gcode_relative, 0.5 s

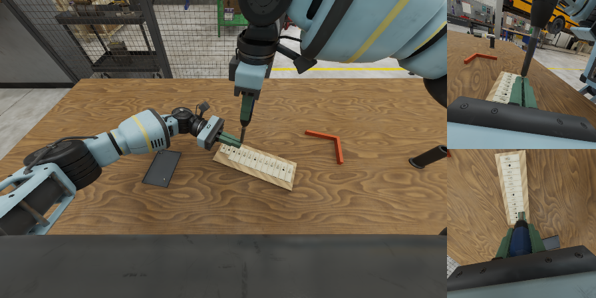R 488 -57 1018, 0 0 -100, -96 29 0, 28. L 492 -47 876, -41 -91 -10, -91 41 0, 2. Base. Head 0 55. Camera 199 0 1264, 57 0 -82, 0 -100 0

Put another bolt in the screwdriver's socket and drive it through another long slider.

T1 G91 G1 X-0.2 Y0.5 Z-8.6 A0.0 B0.0 C0.0 S0.0
T2 G91 G1 X0.3 Y0.1 Z0.2 A-0.2 B0.0 C0.0 S5.4
